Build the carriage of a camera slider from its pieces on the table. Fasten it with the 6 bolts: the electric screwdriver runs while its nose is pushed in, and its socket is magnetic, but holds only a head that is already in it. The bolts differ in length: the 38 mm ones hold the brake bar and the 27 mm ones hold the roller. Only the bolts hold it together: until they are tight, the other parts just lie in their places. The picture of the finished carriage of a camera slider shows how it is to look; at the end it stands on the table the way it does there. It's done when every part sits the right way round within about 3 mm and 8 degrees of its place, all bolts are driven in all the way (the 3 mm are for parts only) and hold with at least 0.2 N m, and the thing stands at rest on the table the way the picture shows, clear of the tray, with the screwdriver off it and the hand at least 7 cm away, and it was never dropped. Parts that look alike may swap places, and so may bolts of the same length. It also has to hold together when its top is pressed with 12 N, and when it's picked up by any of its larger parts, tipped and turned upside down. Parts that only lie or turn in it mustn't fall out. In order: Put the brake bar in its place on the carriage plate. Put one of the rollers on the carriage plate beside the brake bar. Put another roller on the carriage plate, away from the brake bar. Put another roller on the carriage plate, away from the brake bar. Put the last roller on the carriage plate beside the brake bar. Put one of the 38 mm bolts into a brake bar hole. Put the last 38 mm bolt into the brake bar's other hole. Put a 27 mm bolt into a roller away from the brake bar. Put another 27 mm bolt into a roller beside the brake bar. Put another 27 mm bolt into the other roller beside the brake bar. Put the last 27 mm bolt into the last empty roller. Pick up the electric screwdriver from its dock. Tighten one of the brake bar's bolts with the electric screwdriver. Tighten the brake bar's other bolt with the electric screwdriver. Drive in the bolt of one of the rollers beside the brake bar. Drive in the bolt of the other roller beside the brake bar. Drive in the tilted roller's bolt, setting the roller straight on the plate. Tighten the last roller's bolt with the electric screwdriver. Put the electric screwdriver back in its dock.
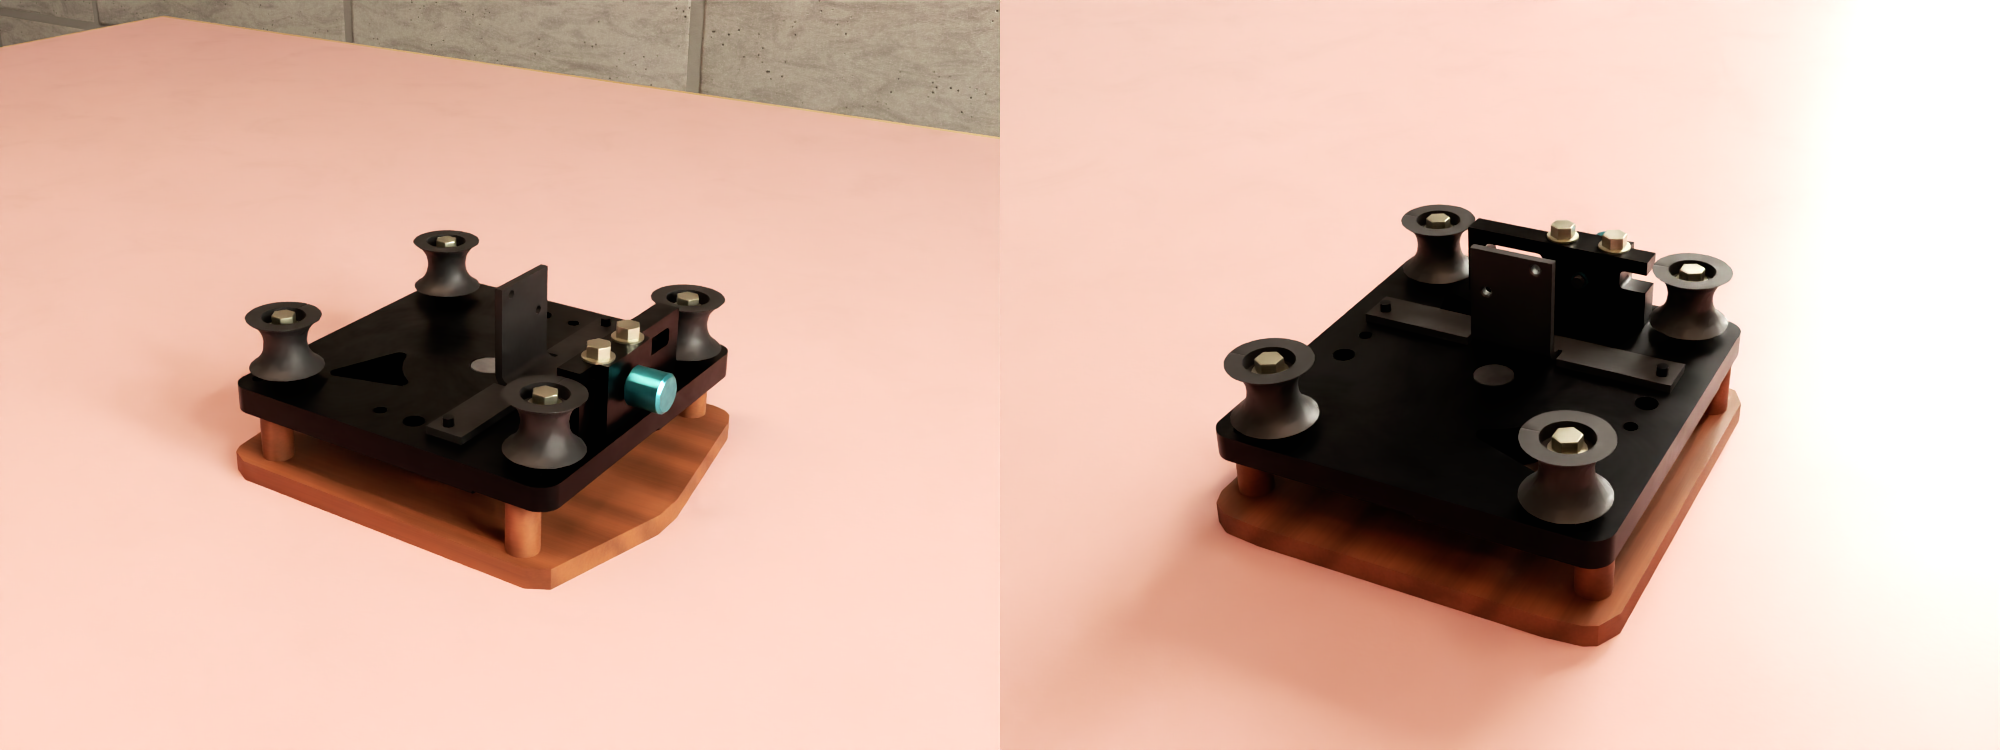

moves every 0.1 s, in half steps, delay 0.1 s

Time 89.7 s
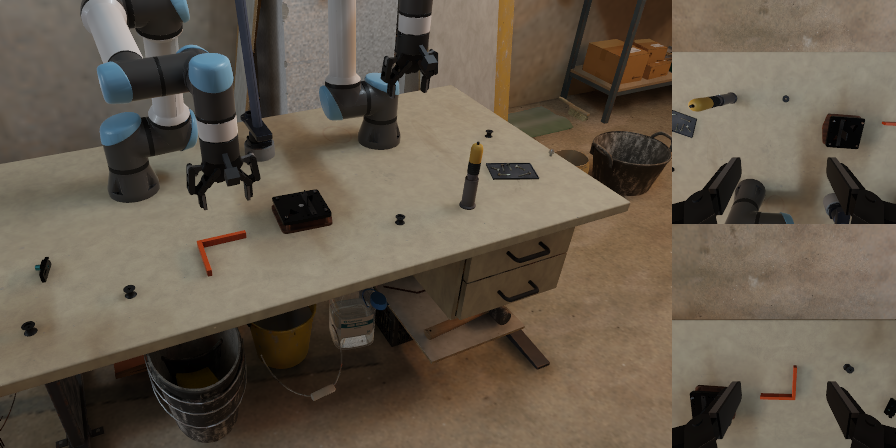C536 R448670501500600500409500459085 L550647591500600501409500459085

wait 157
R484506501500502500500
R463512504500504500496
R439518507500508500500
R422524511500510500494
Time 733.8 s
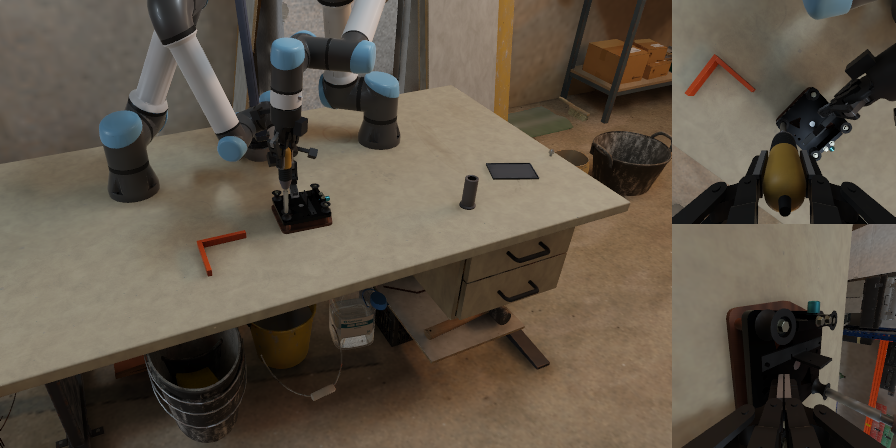C536 R476727599524569432524428435000 L472686574493600503544500590034

L500506500
L500508500
hold
L501506503
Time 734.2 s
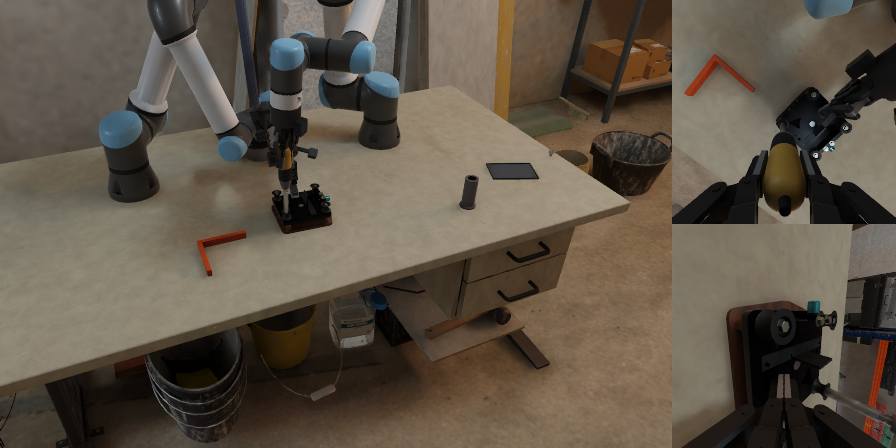C536 R476727599524569432524428435000 L472686574494600504544499590034

hold
L502506501
hold
L500508500
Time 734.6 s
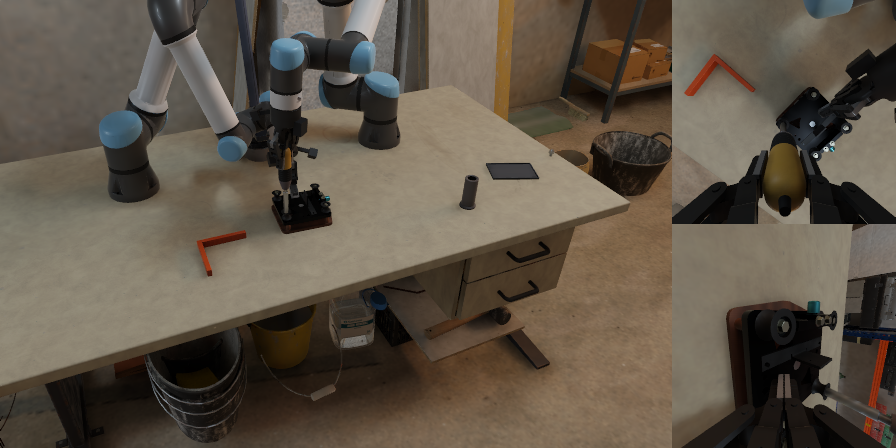C536 R476727599524569432524428435000 L472686574493600503544500590034

hold
hold
L502506501
hold
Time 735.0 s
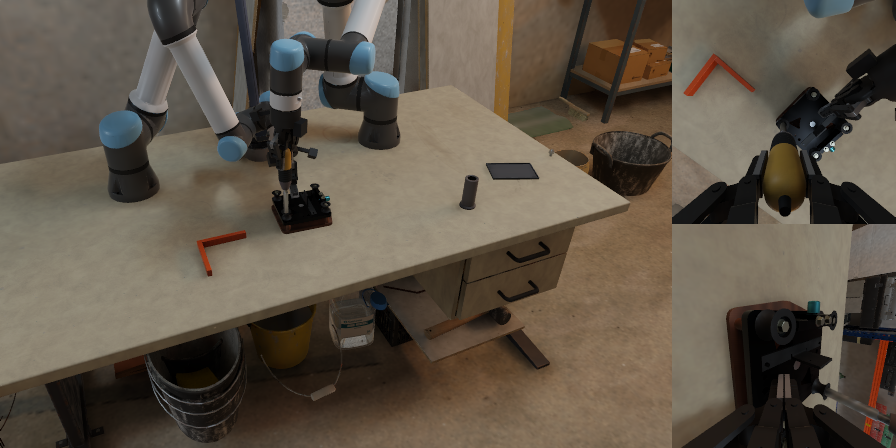C536 R476727599524569432524428435000 L472686574494600504544499590034

hold
hold
hold
L501506503
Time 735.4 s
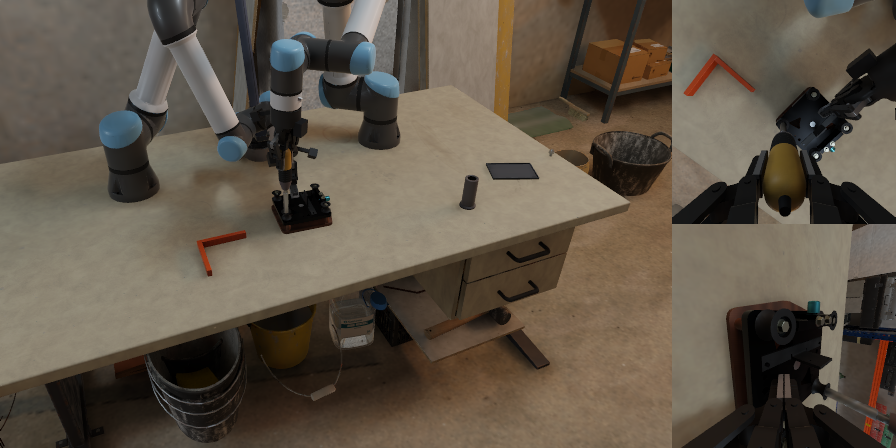C536 R476727599524569432524428435000 L472686574493600504544500590034

L501508503
hold
hold
hold
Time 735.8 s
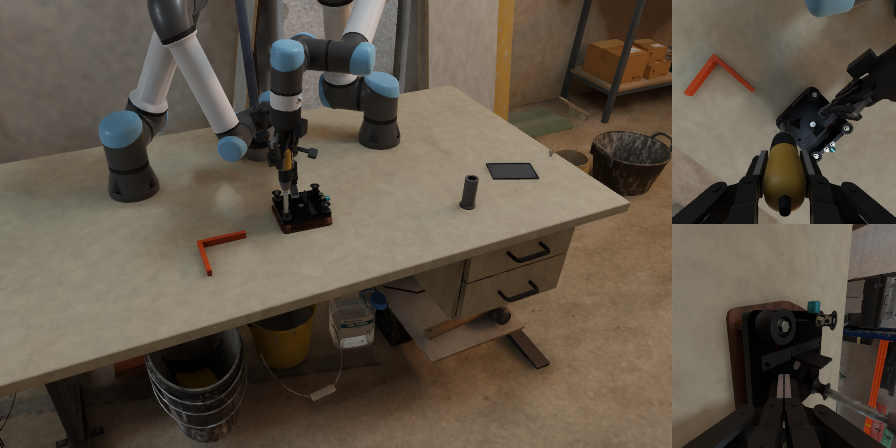C536 R476727599524569432524428435000 L472687574493600503543500590034

hold
L502508501
hold
hold
L501508503
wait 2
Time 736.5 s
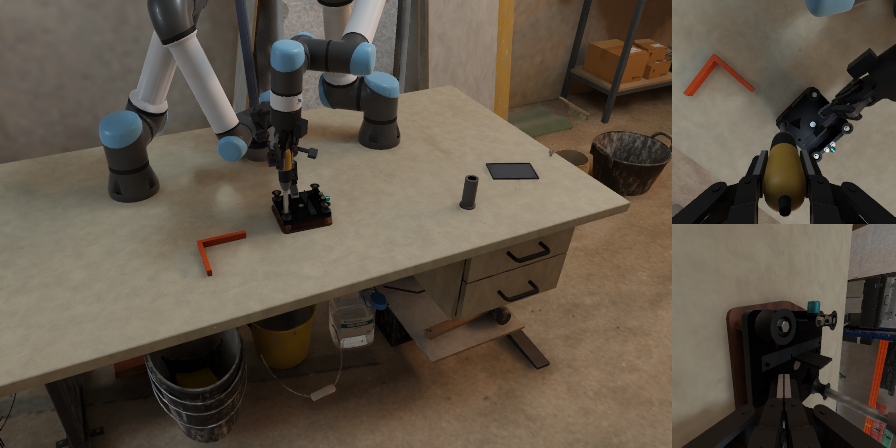C536 R476727599524569432524428435000 L472687574493600503544500590034

hold
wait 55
L502500501
L502480501
L499462504
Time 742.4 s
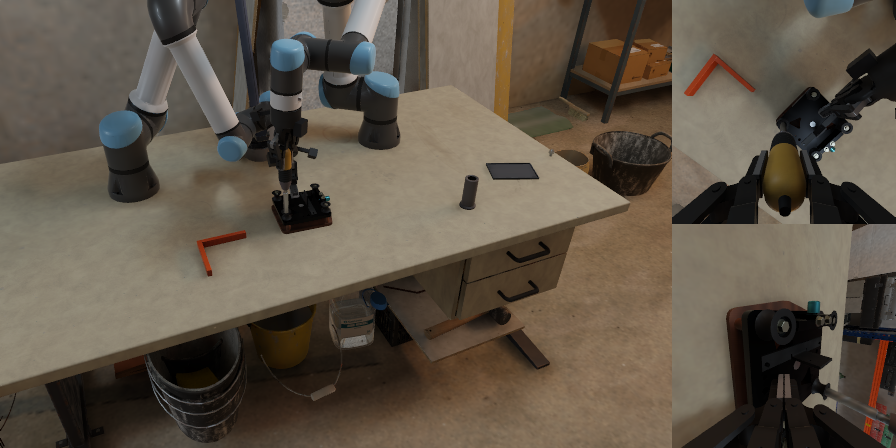C536 R476727599524569432524428435000 L472686574493600503544500590034

L494452515
L484456530
L473478559
L467496579
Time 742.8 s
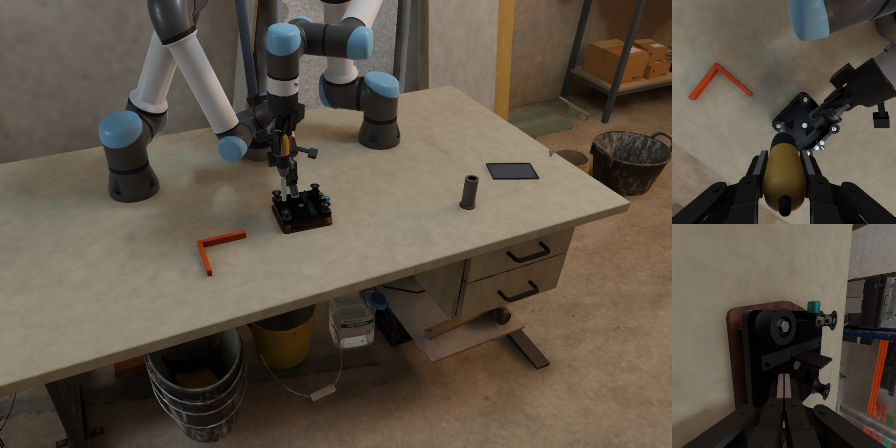C536 R476727599524569432524428435000 L469678582494600505544498590034

L463500581
L468500570
L479502548
L489504529
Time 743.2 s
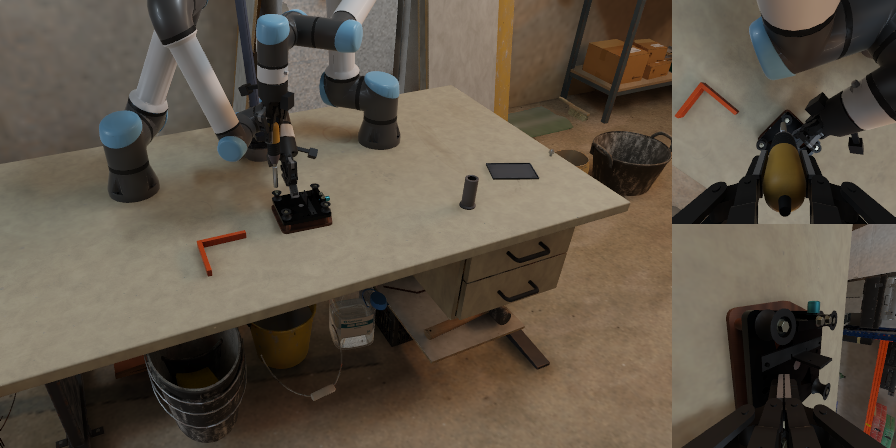C536 R476727599524569432524428435000 L463678596494600504544499590034

L496500512
hold
hold
L500500500
hold
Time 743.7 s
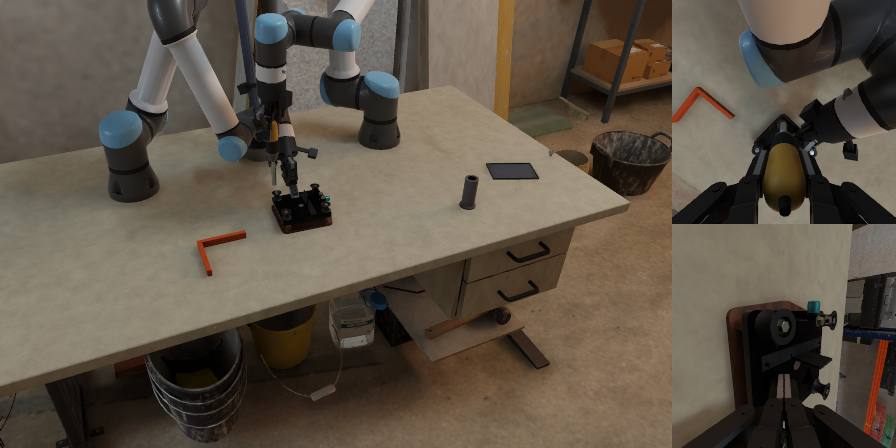C536 R476727599524569432524428435000 L462679598494600505544498590034

hold
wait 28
L504504498
L508508496
L507510493
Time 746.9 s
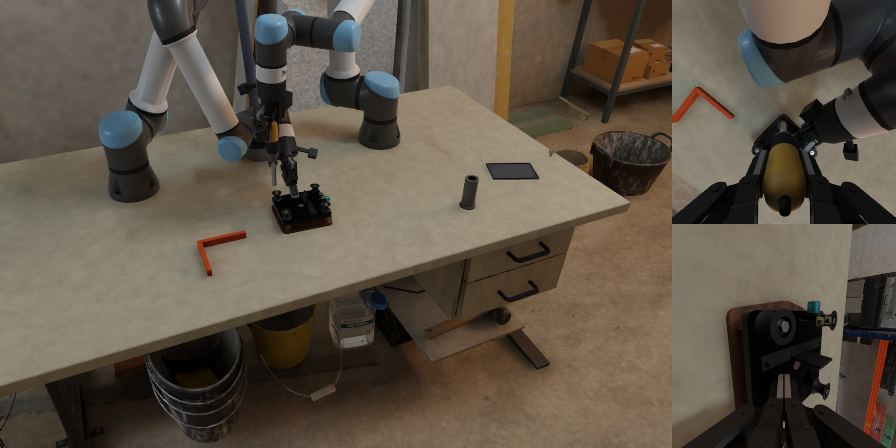C536 R476727599524569432524428435000 L462680598494600505544498590034

L507508493
L505506496
L503504499
hold
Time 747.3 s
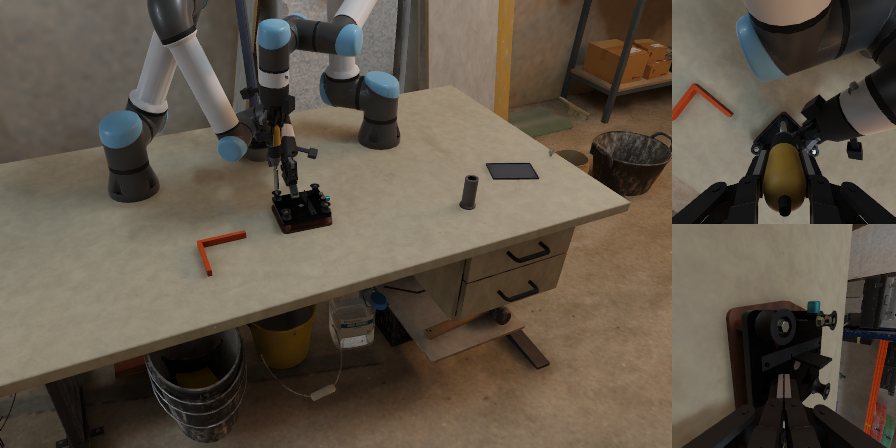C536 R476727599524569432524428435000 L464682597494600505544498590034

hold
hold
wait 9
L501500498
L499506497
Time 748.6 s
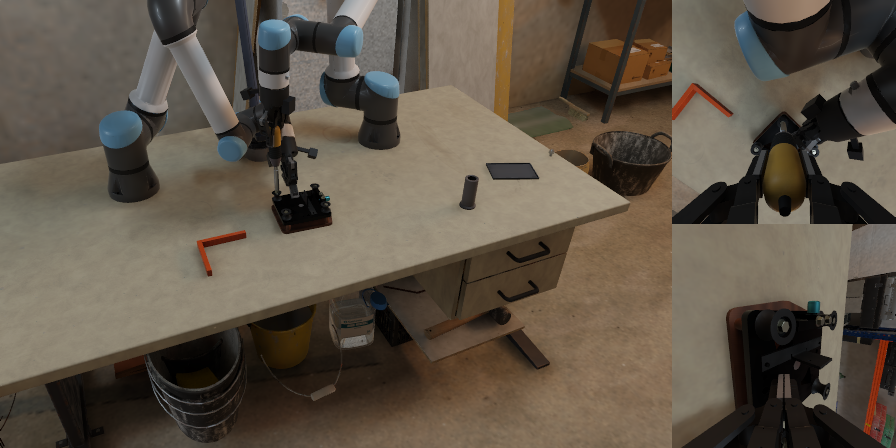C536 R476727599524569432524428435000 L464682597494600505544498590034

L498510499
L499510502
L502512501
L500512500
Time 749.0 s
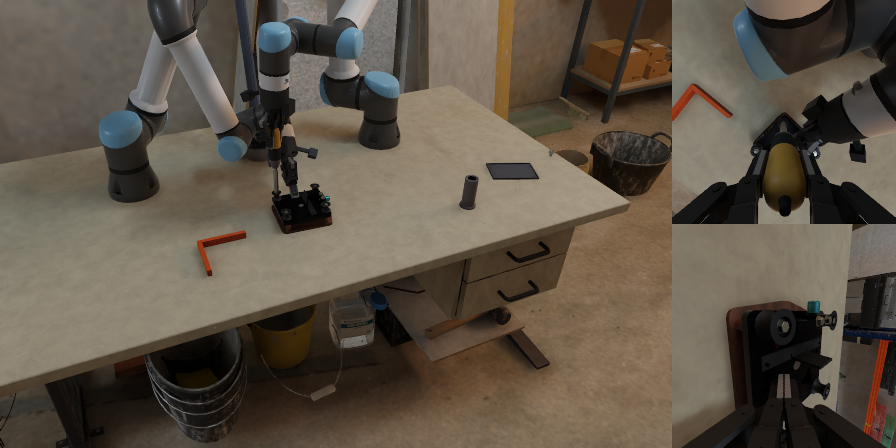C536 R476727599524569432524428435000 L463684597493600505544499590034

hold
L500502500
L498500499
L499502497
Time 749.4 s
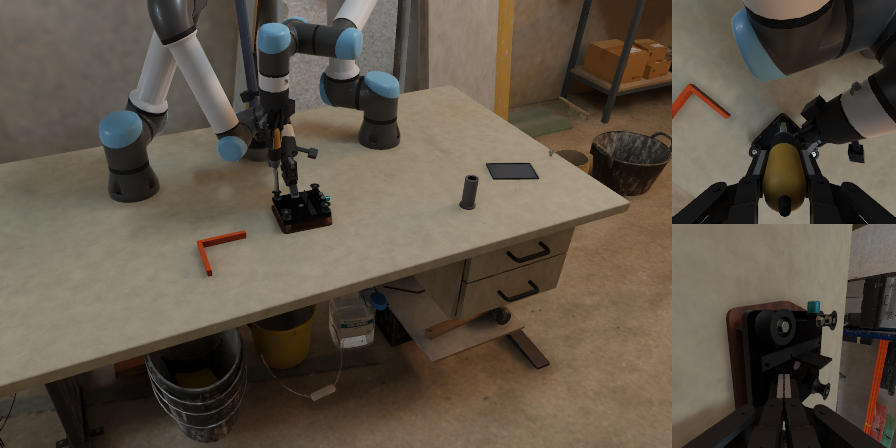C536 R476727599524569432524428435000 L463684597494600505544498590034

hold
hold
hold
hold
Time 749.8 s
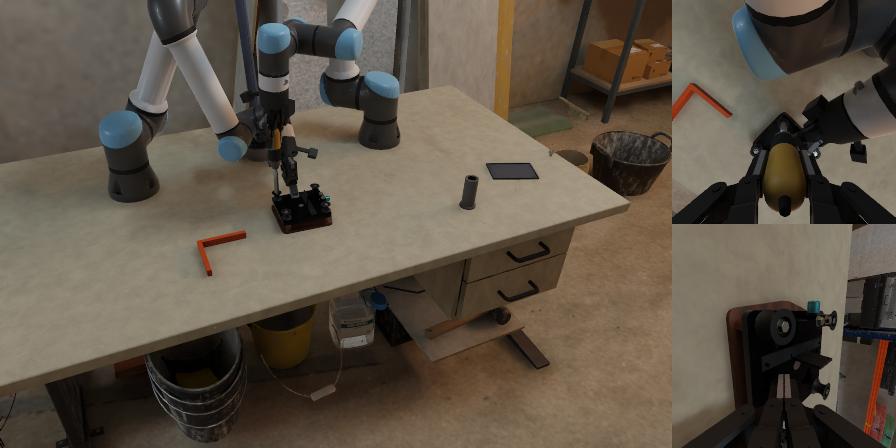C536 R476727599524569432524428435000 L463684597494600505544498590034

hold
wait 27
L501502503
hold
L500506500
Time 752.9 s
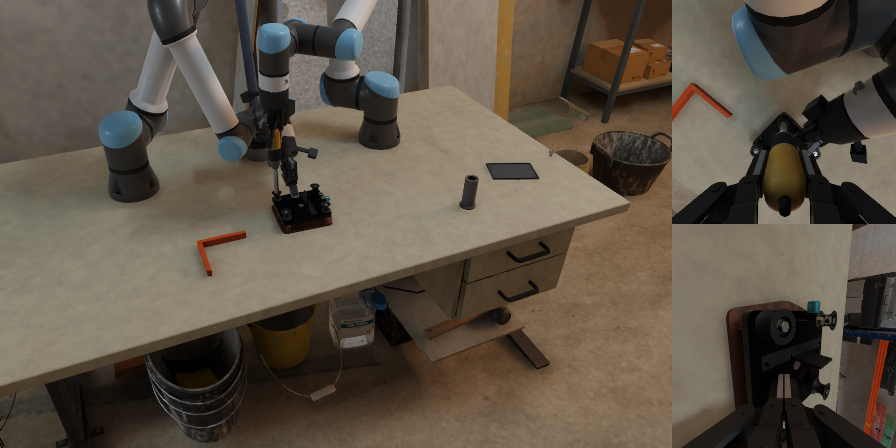C536 R476727599524569432524428435000 L463684597494600504544499590034

L500506500
L502506501
hold
L502506501
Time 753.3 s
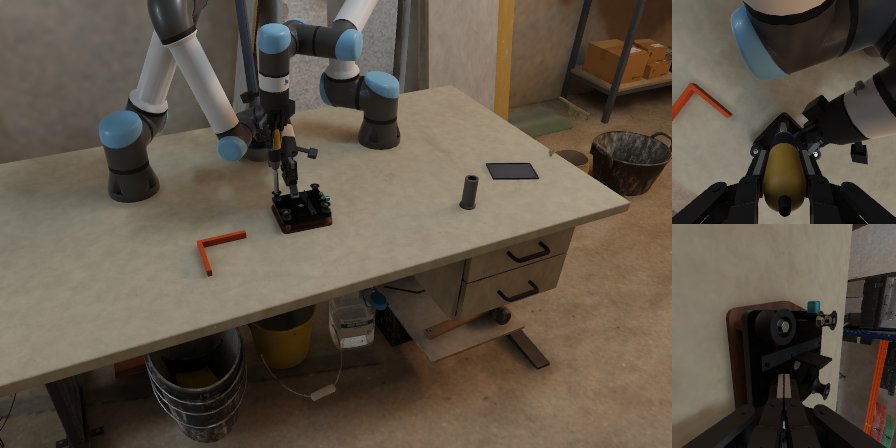C536 R476727599524569432524428435000 L463685597494600504544499590034

hold
L500506500
L500508500
hold
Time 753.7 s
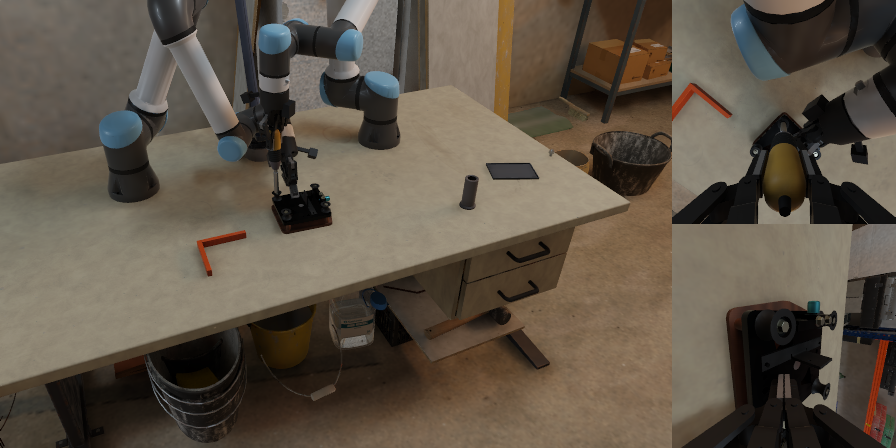C536 R476727599524569432524428435000 L463685597494600504544499590034

L500508500
hold
hold
hold
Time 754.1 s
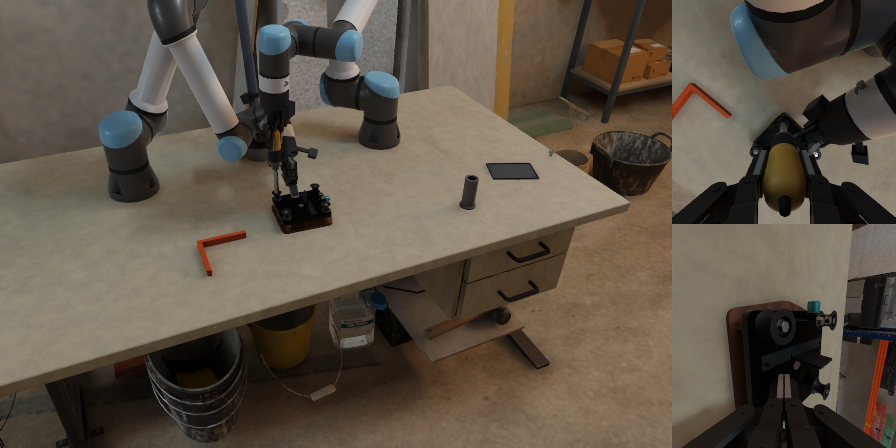C536 R476727599524569432524428435000 L463685597494600504544499590034

hold
L499508502
hold
hold
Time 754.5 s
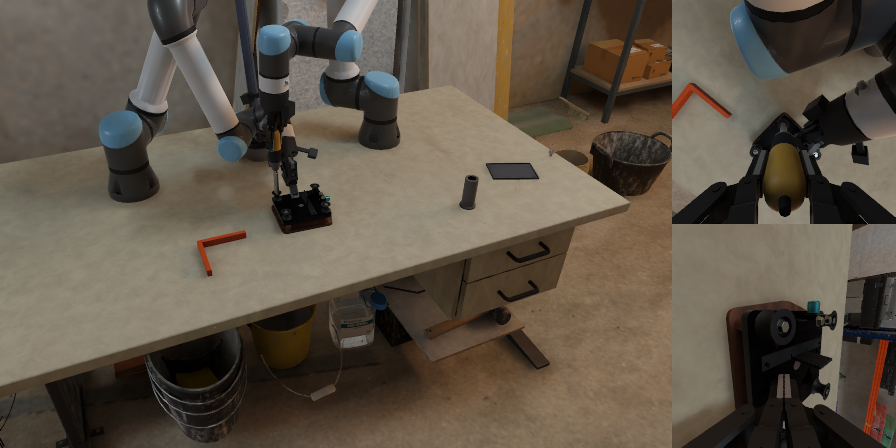C536 R476727599524569432524428435000 L463685597494600504544499590034

hold
L500508500
hold
L500508500
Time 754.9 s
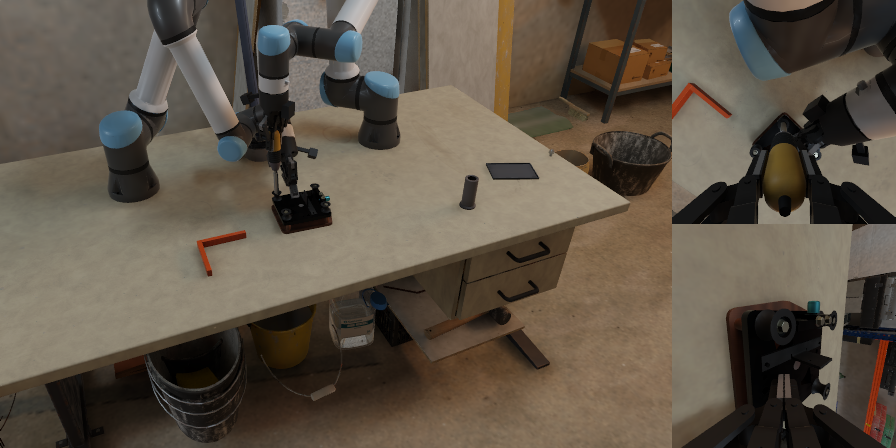C536 R476727599524569432524428435000 L463686597494600504544498590034

hold
hold
L501508503
hold
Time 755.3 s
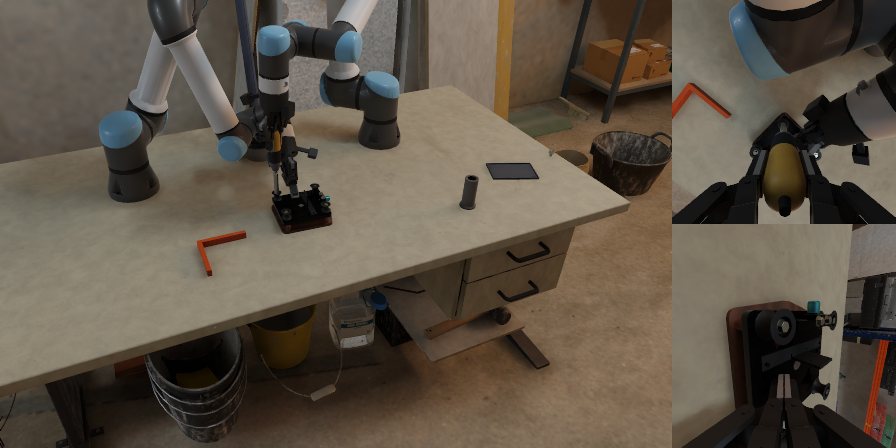C536 R476727599524569432524428435000 L463686597494600504544498590034

hold
L500508500
hold
hold
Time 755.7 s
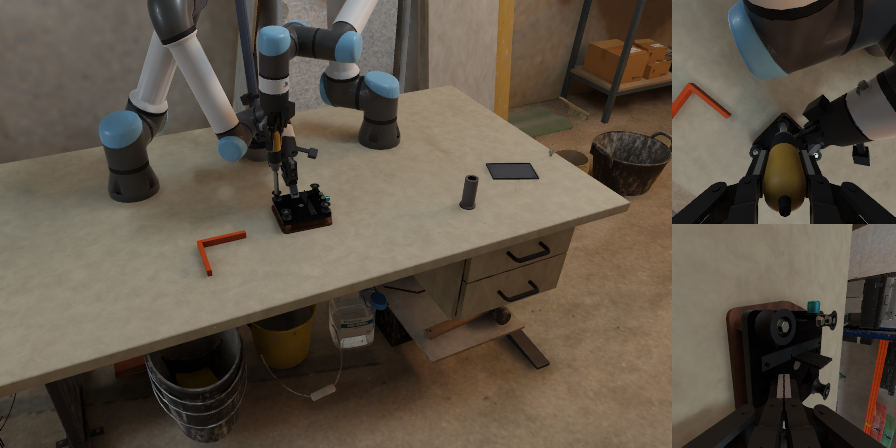C536 R476727599524569432524428435000 L463686597494600504544499590034

L502508501
hold
hold
L500508500
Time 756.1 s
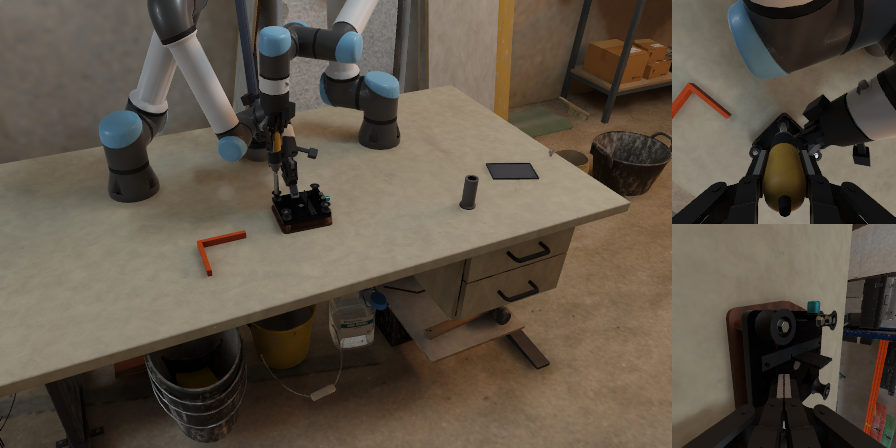C536 R476727599524569432524428435000 L463686597494600504544499590034

hold
hold
hold
L500508500
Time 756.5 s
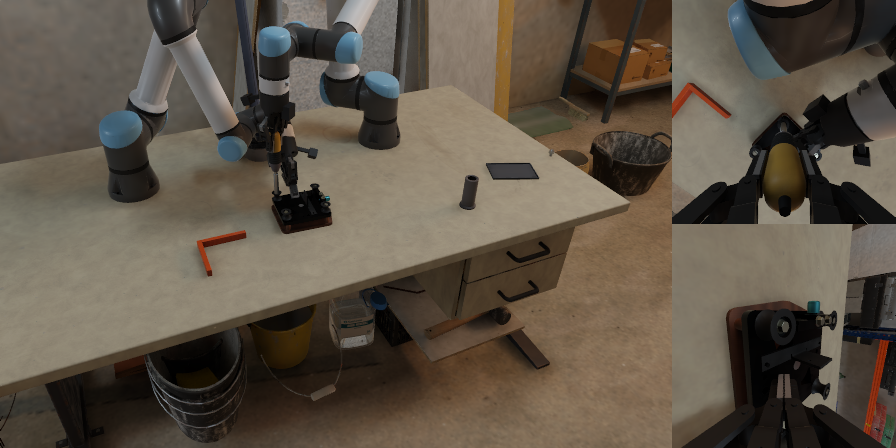C536 R476727599524569432524428435000 L463686597494600504544499590034

hold
hold
L501508503
hold
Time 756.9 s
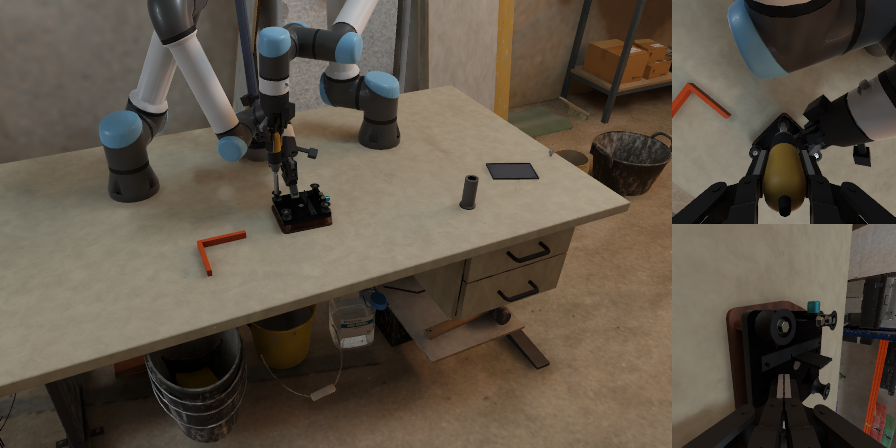C536 R476727599524569432524428435000 L463686597494600504544499590034

hold
hold
hold
hold
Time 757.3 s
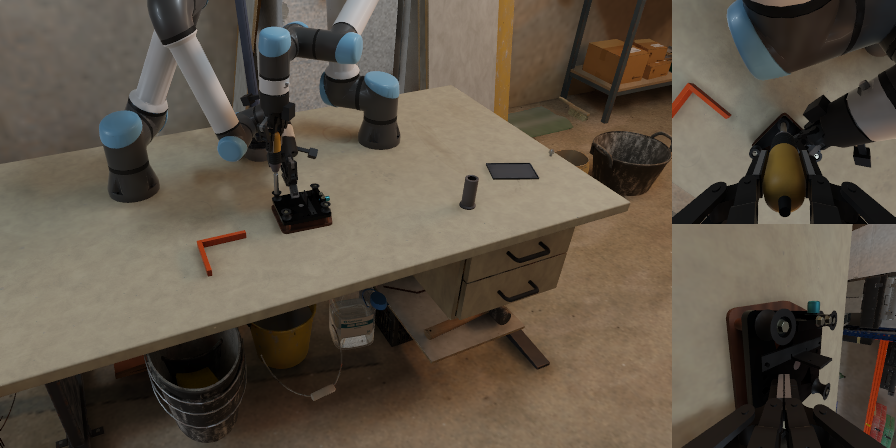C536 R476727599524569432524428435000 L463687597494600504544499590034

hold
hold
hold
hold
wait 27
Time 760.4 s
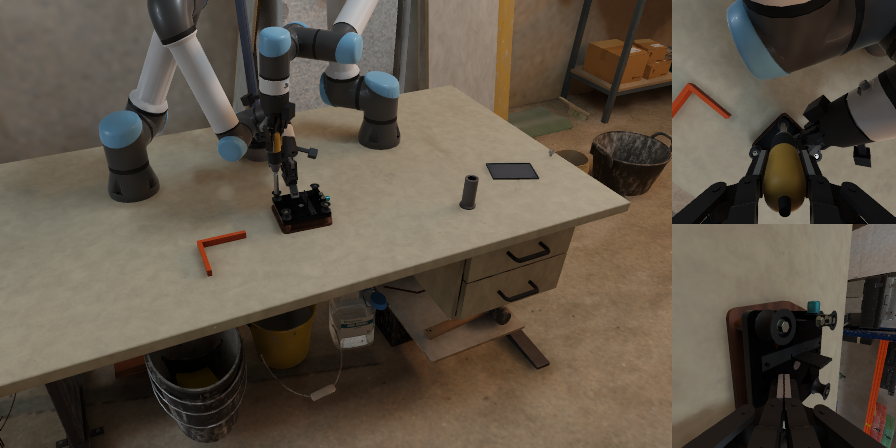C536 R476727599524569432524428435000 L463687597494600504544499590034

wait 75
L500500500
L500480500
L502460501
L503438502
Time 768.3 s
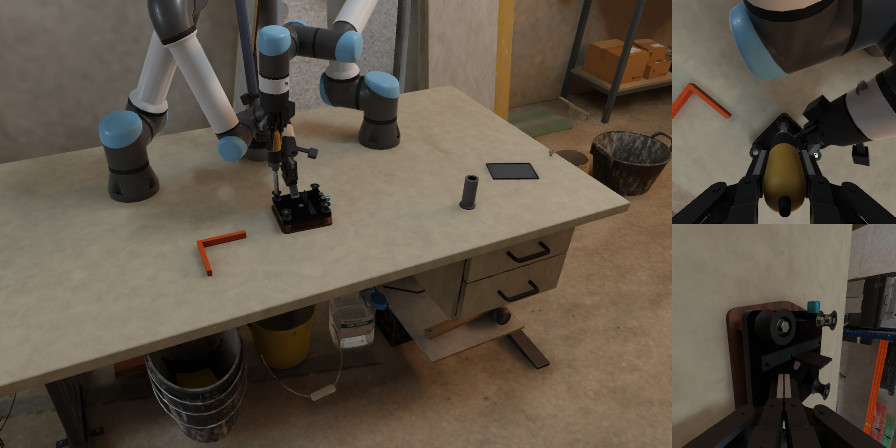C536 R476727599524569432524428435000 L463685597494600504544499590034

L506428499
L516426499
L532426500
L554434503
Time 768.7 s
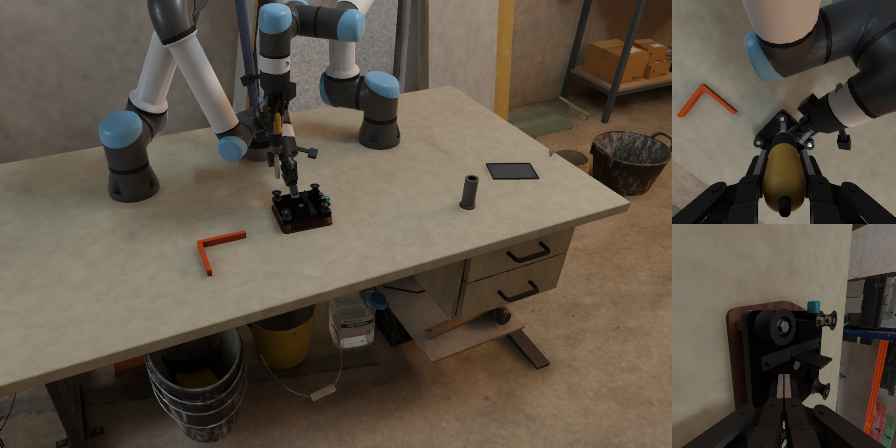C536 R476727599524569432524428435000 L465671597494600504544499590034

R500502500 L577448505
R500482500 L591466505
R499458502 L599480505
R494432505 L603490506
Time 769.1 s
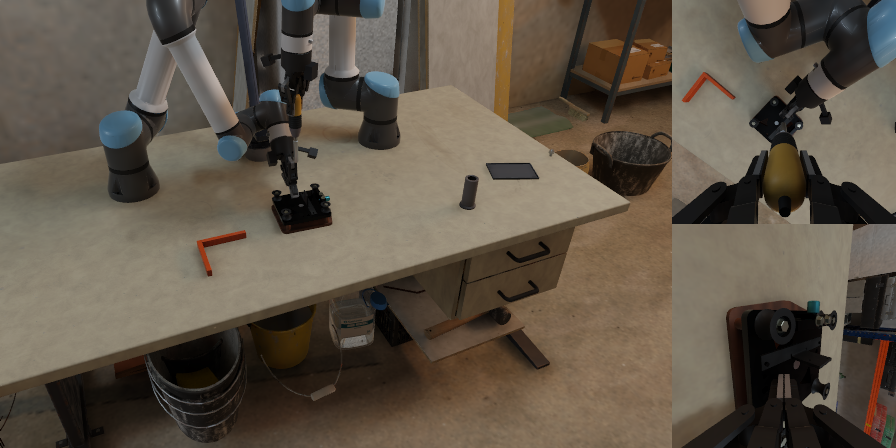C536 R476726599524569432524428435000 L481659598494600504544499590034

R485418504504500501514 L606496505
R466420489508500503508 L606498505
R447436471512500504506 L604498504
R434454459518500505500 L605500507
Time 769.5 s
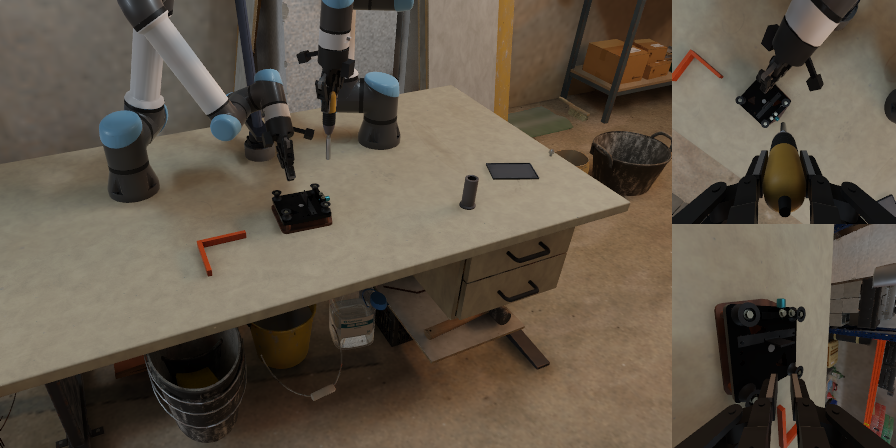C536 R472710599524571434525430433005 L503658599493600505544499590034

R428470453520500506506 L602500507501500496500
R423478449520500506500 L603496506
R423480449519500508508 L605494503
R420478450517500507500 L607498504
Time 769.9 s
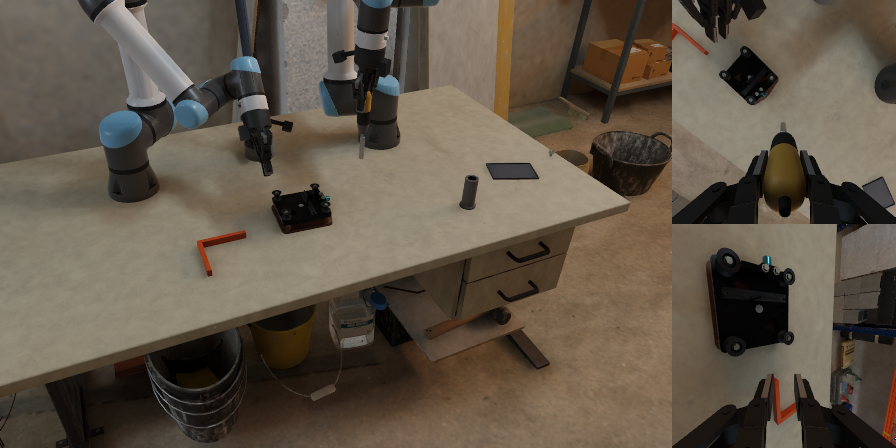C536 R457702589522580445527440424023 L526658601494600505544499590034

R422478451518500505507 L609502505
R429480455517500507500 L606502505
R440480461515500506503 L605502507
R456484472511502505500 L604500509
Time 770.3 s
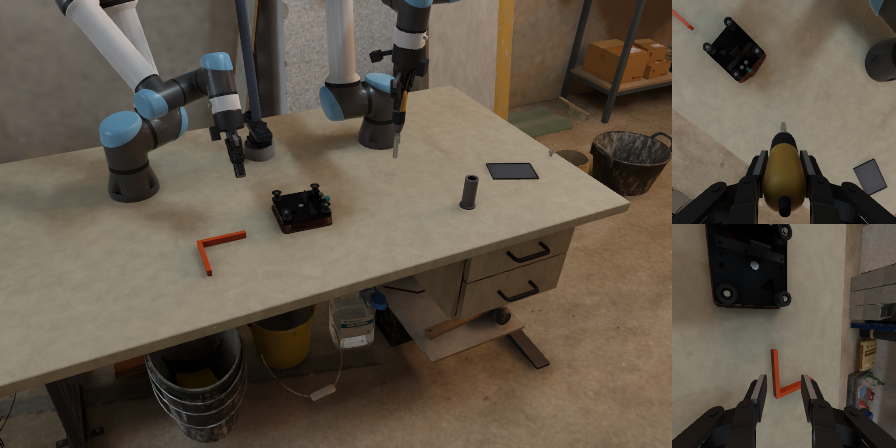C536 R440698578519588456530452418038 L549658602494600505544499590034

R471488482507502505500 L606500508
L606500505
L606500505
R501500498 L603502506499498497500
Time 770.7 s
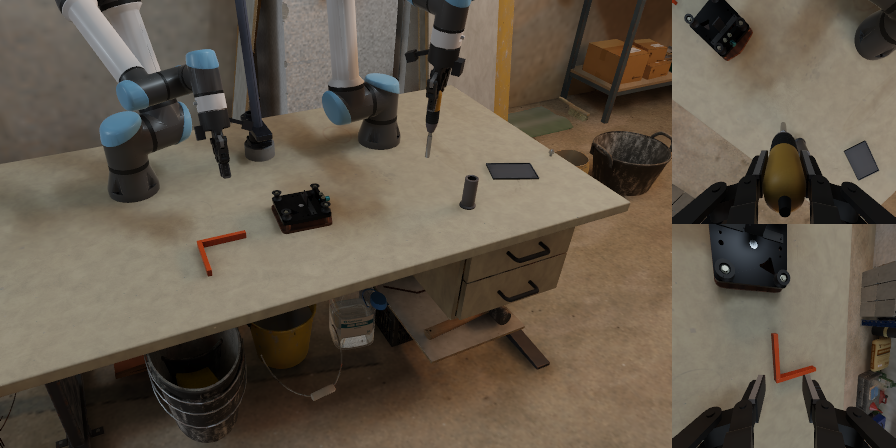C536 R433695574517591461531458415041 L575658604494600505544499590034

R499500497500500500500 L601510505
L600522504
R500500500 L587540504
L561562503
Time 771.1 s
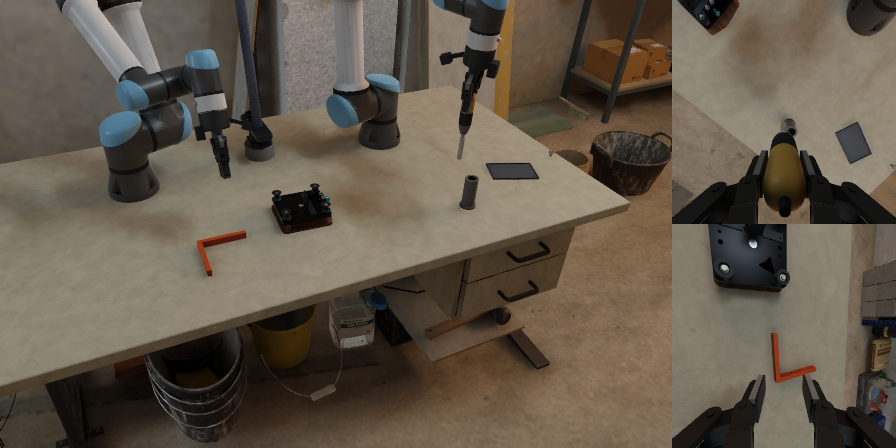C536 R433695574517591461531458415041 L594661605494600504543499590034

L538576502
L514576500
L503572499
L497570501
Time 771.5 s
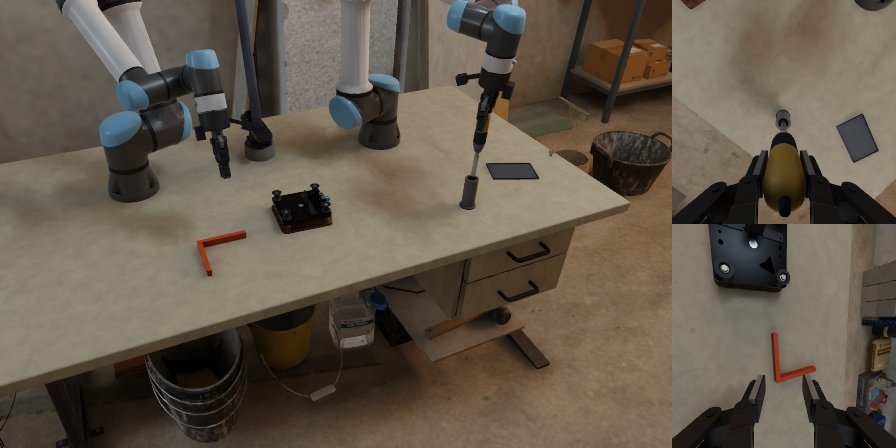C536 R433695574517591461531458415041 L604676606494600504543499590034

L497568501
L497554501
L497538501
L498518499
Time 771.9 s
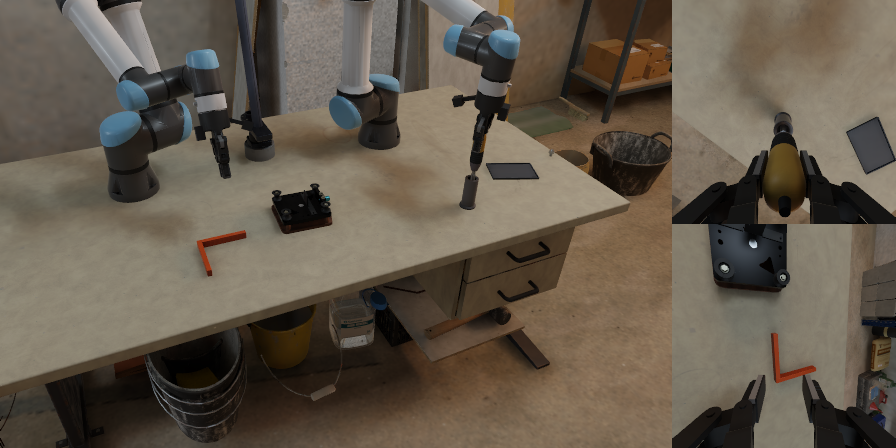C536 R433695574517591461531458415041 L604691606494600504543498590034

hold
hold
hold
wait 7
L499502502
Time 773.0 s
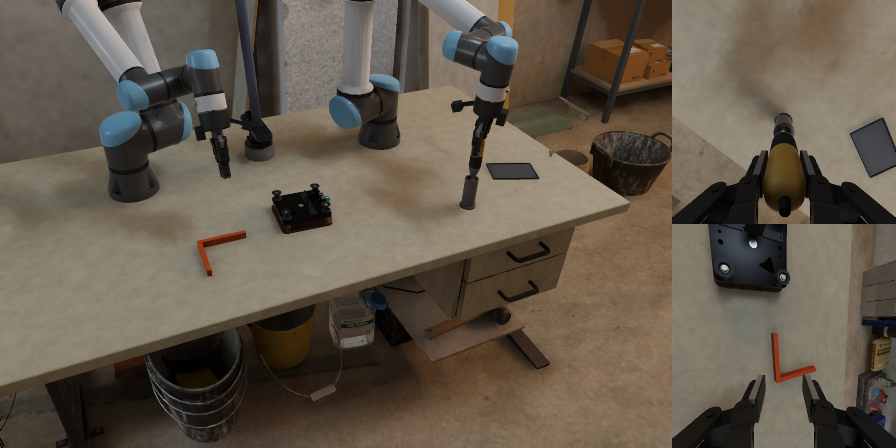C536 R433695574517591461531458415041 L603693606495600504543499590034

L498506503
L499508502
L500508500
L500508500
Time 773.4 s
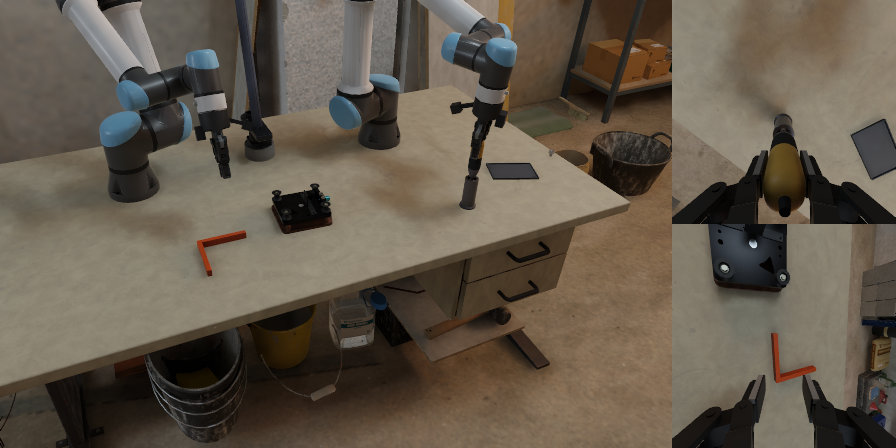C536 R433695574517591461531458415041 L603695606495600504543499590034

L500508500
L500508500
L500508500
L500508500
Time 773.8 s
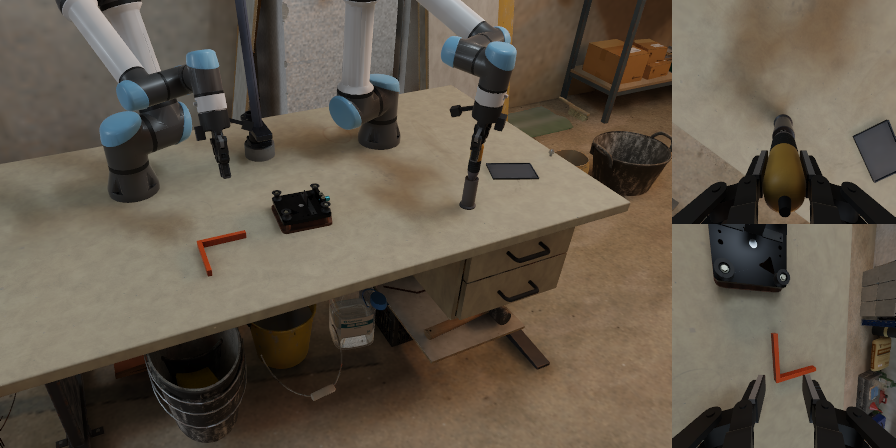C536 R433695574517591461531458415041 L603697606495600504543498590034

L500508500
L500506500
hold
hold
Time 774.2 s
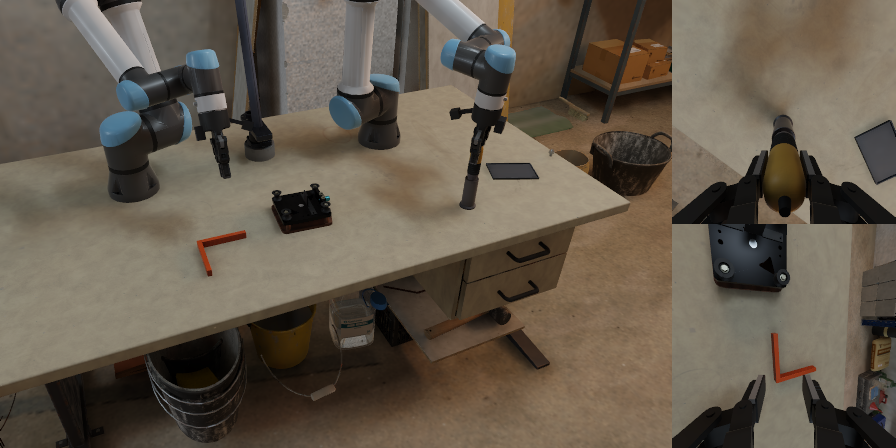C536 R433695574517591461531458415041 L603699606495600504543498590034

hold
hold
L500500500500500500521
hold
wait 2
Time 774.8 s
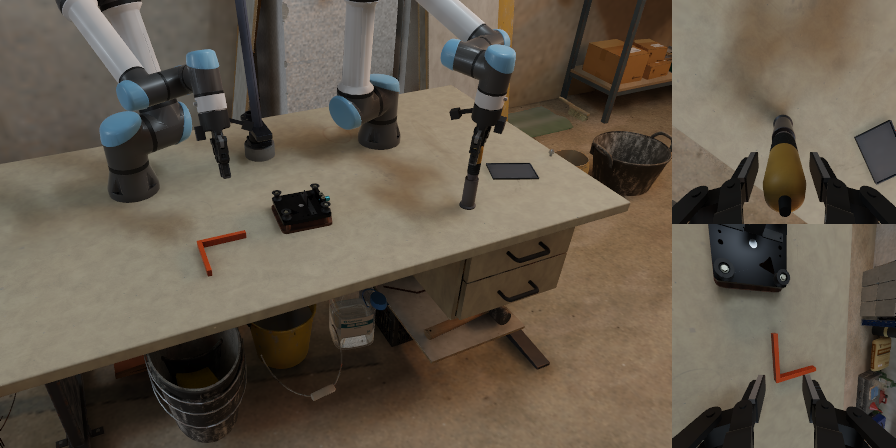C536 R433695574517591461531458415041 L603699606495600504543498590056

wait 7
L500492500
L500472500
L500450500
L498432499
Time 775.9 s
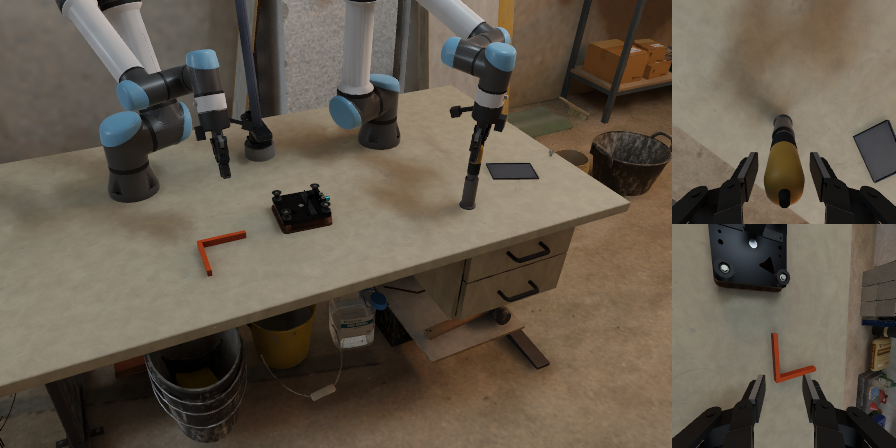C536 R433695574517591461531458415041 L603696606495600504543498590056

L498428499
L500442500
L502464501
L502484501
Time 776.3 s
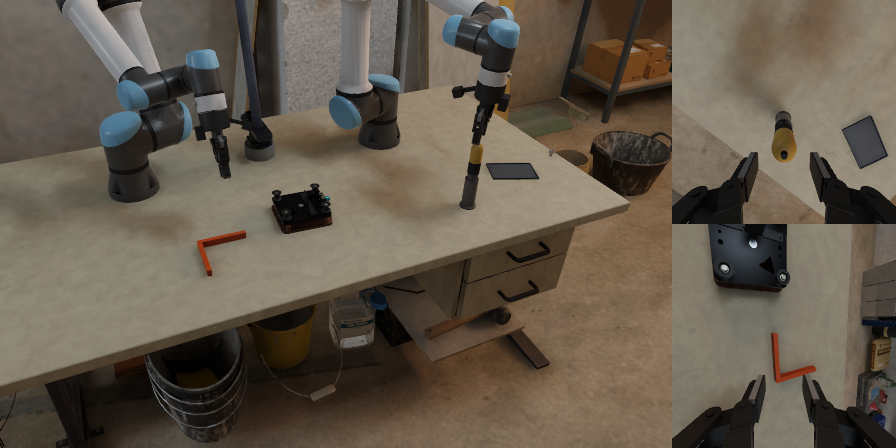C536 R433695574517591461531458415041 L603682606495600504543498590056

L500496500
hold
hold
hold
